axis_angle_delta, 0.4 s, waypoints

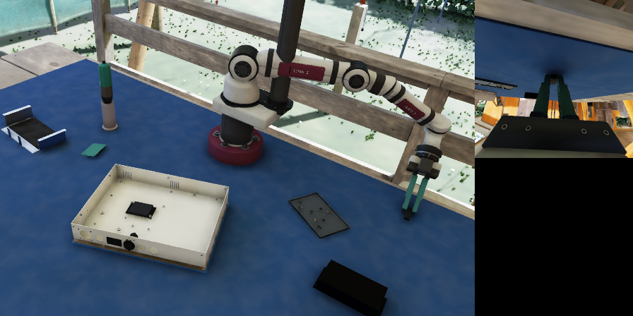R -62 534 18, 71 10 -70, -13 99 0, 13. Camera 969 546 768, -71 -39 -58, -54 84 9

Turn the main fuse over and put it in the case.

position: 0.0 0.0 0.9; rotation: 0.71 0.21 0.67 0.1; gripper: 0.0
